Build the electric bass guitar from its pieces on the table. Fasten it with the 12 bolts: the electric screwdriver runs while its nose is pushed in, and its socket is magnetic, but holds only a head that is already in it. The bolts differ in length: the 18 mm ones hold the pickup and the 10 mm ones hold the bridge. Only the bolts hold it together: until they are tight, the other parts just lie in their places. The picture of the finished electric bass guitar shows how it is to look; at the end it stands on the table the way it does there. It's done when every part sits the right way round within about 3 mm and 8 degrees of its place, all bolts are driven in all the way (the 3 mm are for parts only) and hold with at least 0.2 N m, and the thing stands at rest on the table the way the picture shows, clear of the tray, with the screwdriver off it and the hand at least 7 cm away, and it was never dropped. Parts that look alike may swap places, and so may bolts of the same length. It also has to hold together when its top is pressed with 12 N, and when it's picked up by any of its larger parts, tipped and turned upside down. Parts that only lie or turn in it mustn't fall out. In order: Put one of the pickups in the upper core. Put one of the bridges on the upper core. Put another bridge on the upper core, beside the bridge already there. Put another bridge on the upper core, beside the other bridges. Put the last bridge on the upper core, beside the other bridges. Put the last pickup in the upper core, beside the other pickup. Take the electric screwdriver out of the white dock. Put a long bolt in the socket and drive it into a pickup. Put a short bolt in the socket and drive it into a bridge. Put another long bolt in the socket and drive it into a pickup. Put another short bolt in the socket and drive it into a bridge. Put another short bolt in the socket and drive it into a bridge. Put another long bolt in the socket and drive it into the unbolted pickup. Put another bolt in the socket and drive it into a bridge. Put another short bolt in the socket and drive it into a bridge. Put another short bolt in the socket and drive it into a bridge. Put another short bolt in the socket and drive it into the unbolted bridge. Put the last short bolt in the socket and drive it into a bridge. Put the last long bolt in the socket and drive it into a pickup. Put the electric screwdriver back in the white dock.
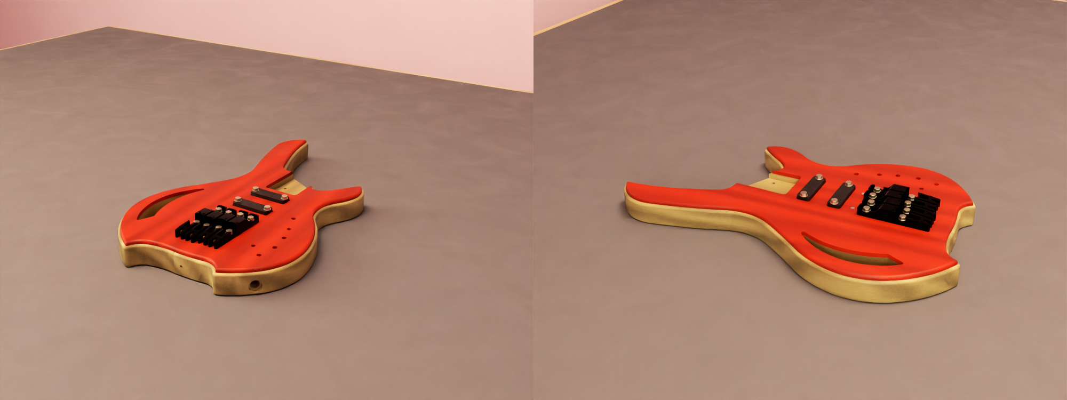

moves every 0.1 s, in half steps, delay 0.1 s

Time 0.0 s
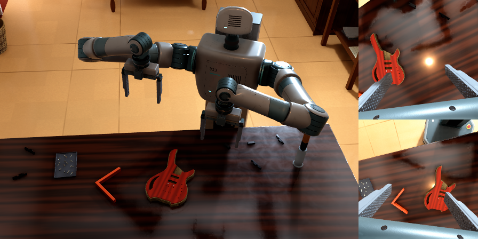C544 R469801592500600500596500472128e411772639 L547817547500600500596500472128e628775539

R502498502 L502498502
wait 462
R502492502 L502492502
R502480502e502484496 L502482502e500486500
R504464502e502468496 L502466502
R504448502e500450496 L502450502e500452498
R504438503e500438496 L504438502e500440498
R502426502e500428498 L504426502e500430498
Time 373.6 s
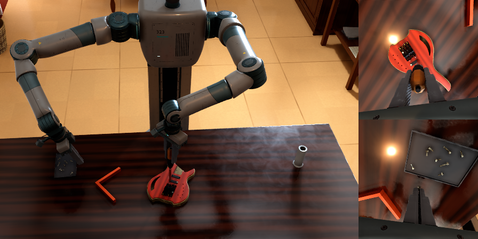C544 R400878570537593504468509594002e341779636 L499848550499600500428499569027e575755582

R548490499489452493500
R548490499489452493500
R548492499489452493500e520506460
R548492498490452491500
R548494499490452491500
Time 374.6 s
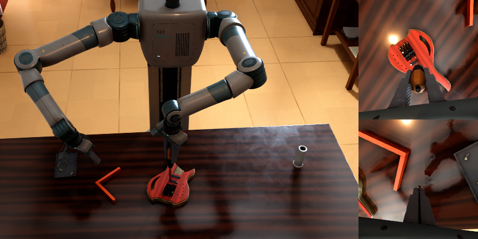C544 R420876569541590517418528550002e348783623 L499848550499600500428499569027e575755582

R548496498489454487500
R548496498489454487500
R548496498489454487500
R548496498487454486500
R548496498487454484500
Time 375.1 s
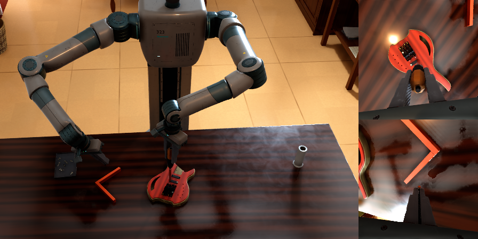C544 R430876569542587524410539518002e354787616 L499848550499600500428499569027e575755582

R548496499487456484500e530512462
R549496500488456483500
R547496501488456483500
R547496501488456483500
R547496501488456483500
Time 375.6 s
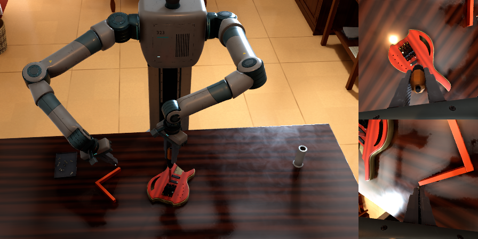C544 R439875568544585530415550484002e359789609 L499848550499600500428499569027e575756582

R548496499486456480500
R548496499486458480500
R548496499486458480500
R549496500486458480500
R549496500487458478500
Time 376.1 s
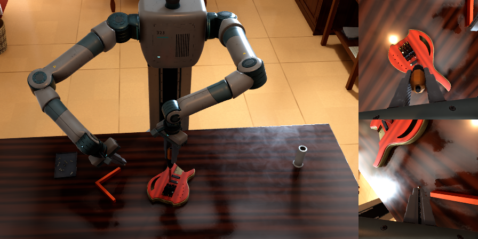C544 R449875568545582537432558455002e366793603 L499848550499600500428499569027e575756582

R547496501487458478500
R548494499487458476500
R548494498487458476500
R550494498487460476500
R550494498485460476500
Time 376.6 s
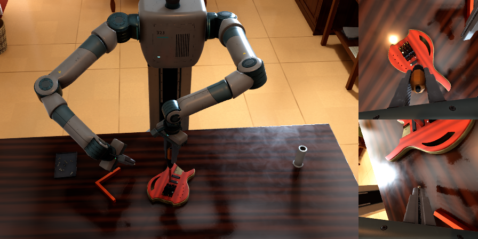C544 R458874568546578543460562432002e373798598 L499848550499600499428500569027e575756582

R548494498485460476500
R546496497485460476500
R546496497486462474500
R548498499486462474500e549518475
R546498499486462474500
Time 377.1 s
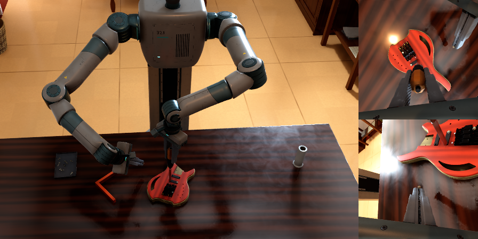C544 R468874567546574549493558419002e382802594 L499848550499600500428499569027e575756582

R548496499486462472500
R548496498486462472500
R548496499486462472500
R549496500486464472500
R547498501485464469500
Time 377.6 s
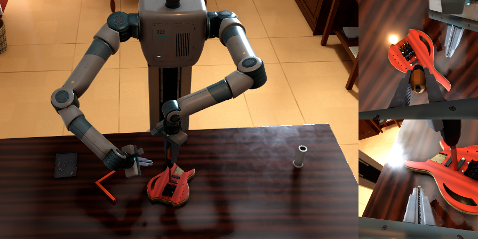C544 R478874566546569555527548417002e391806589 L499848550499600500428499569027e575755582

R546498499485464469500
R546500499485464469500
R548498499485466469500
R549502500485466468500
R549504500485466468500
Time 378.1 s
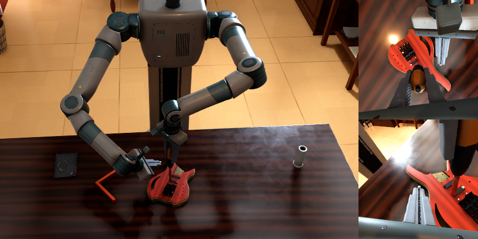C544 R487874565547565560557530423002e401811587 L499848550499600500428499569027e575755582

R548506499485466468500
R548510499485468468500
R541514502487470470500
R531518501488474472500
R518520502492482482500
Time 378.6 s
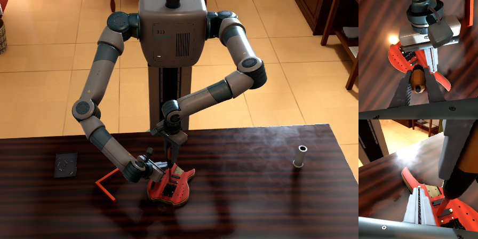C544 R496876565546560565578507438002e413815585 L499848550499600500428499569027e575755582

R508524502495490488500
R504520501
R501514502
R500508502
hold
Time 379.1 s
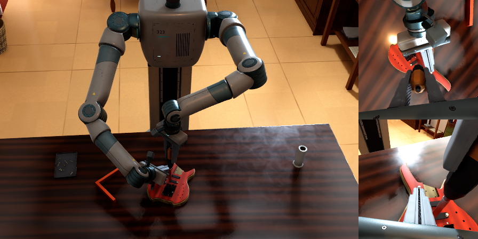C544 R498880565547559566582499443002e416818585 L499848550499600500428499569027e575755582

R500502502
hold
hold
R500502502500500502500
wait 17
L501498502
L501482502500502500500
L501464502502506500500
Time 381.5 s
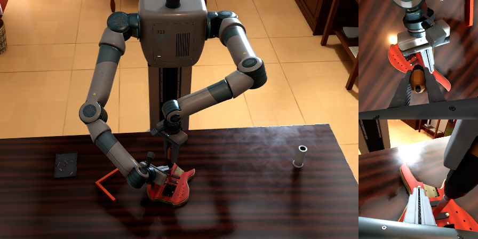C544 R498880565546558567582500443002e417818585 L499848550499600499428499569027e575755582

L500456502503516505500
R500500502 L497464503502528509500
R495488497499502506500 L497478503501538513500
R486472490501506511500 L495484503500542515500
R469458484501514519500 L496484501500544515500
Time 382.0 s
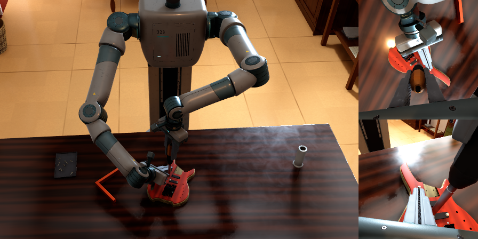C544 R498880564546559566582501443002e416816585 L498842550494600501440495580027e579754582

R451456482503520528500 L495484503500544516500
R437462480504524534500 L495482503498544516500
R429466478503526536500 L495484503498544516500
R425470477503528538500 L494484500496544517500
R423472479503530538500e449450498 L494484499496544517500
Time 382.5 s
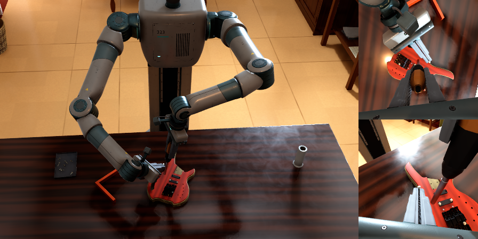C544 R486872560542567561570518431002e404808584 L497839550483599504470491595027e585758583

R421476478503530538500 L494482499496542517500
R423474479501530535500 L494482499494542517500
R421478478501530535500 L494482499493542519500
R425480479500532533500 L492484498491544518500
R435482482499528529500 L492486498491542518500
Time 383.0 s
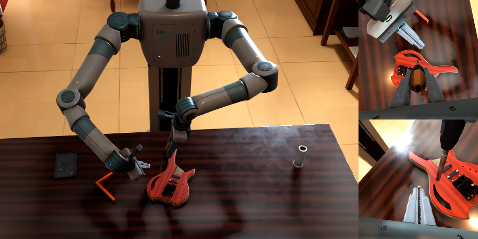C544 R470867555536577553546535418002e393798585 L496836549473596507501493600027e590763584

R448484487499524522500 L493488496489542518500
R467488494500514515500 L493486496489542520500
R484494498 L493488496489542520500
L493486496489540520500
R502498500500500502500 L491488496487540519500e506522501
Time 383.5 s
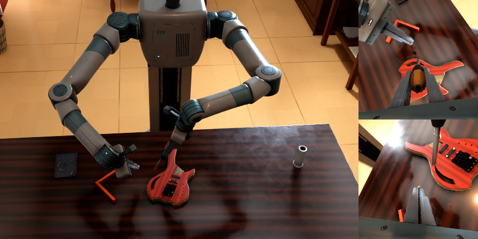C544 R461865552532581549530540413002e389794587 L494834548462592510532503595027e593768585

R501498502e505498497 L491488496485540519500
L490486498484540521500
L491484496484540521500
L491488496484538521500
L489492495483538520500
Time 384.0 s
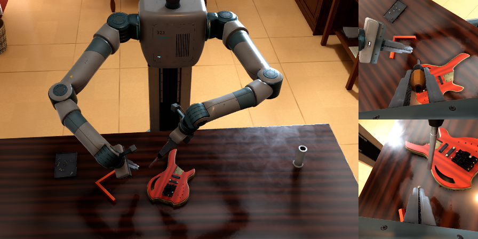C544 R461865552532581548530540413002e389794586 L492832547453587513557519580027e594773586

L486492497480538522500
L485496500480536522500
L487496501480536522500
L489500501483532520500
L491502504484528517500
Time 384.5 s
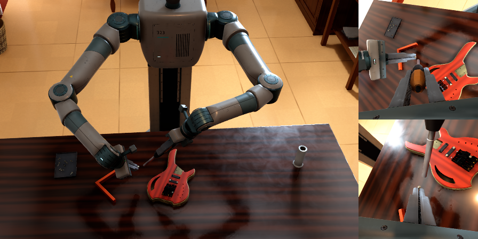C544 R461865552532581548530540413002e389794586 L489831546444581515571538559027e595780587

L490506506489518512500
L488510505
L490510506
L492508506
hold
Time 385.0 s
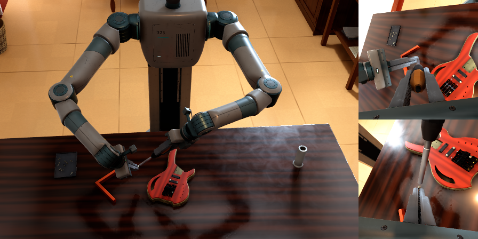C544 R461865552532581548530540413002e389794586 L486833546440579516574546549027e594783587

R501496502 L499500504
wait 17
L501498502
L497500503
L495504503
L495504503
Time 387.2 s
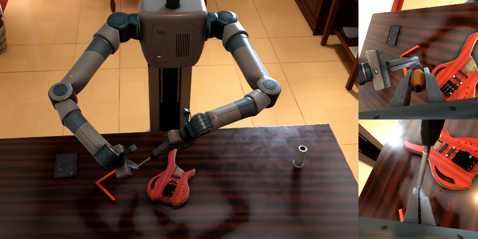C544 R461865552532581549530540413002e389794586 L486834546440579516574546549027e593784587

L497504503
L497502503
L497500505
hold
L501498504
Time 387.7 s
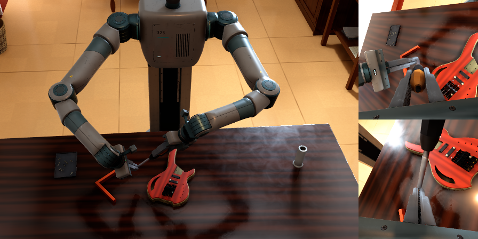C544 R461865552532581549530540413002e389794586 L485835546441579516574546549027e593784586

hold
hold
hold
hold
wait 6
L501498504506492500500
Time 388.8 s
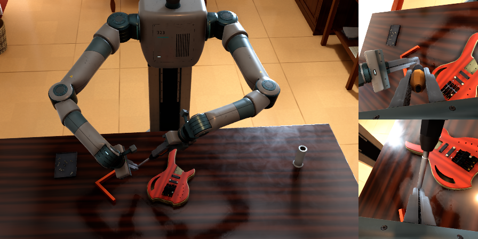C544 R461865552532581549530540413002e389794586 L485836546440579516574546549027e593785587

L499498504516480496500
L499498504529462493500
L499498504538450489500
L501498504544442488500
L501498504547438487500
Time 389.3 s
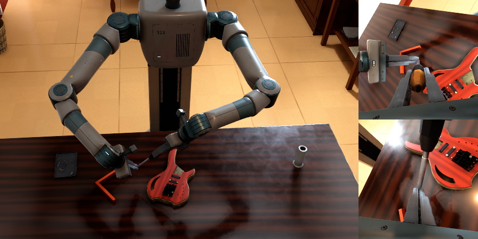C544 R461865552532582549530540413001e389794586 L484836546441579516560530574027e593783586

L501498504548436487500
L501498504548436487500
L501498502548436487500
L501498502548436487500
L501498502548436487500
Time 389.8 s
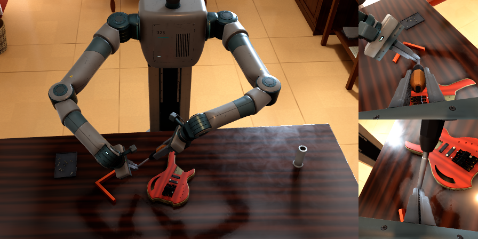C544 R461865552532582548530540413001e389794586 L484835546441579516520495598027e594779586

L501498504548438487500e493478496
L501498504533456492500
L501498504511484497500
L501500504498504501500
L500498502491512502500
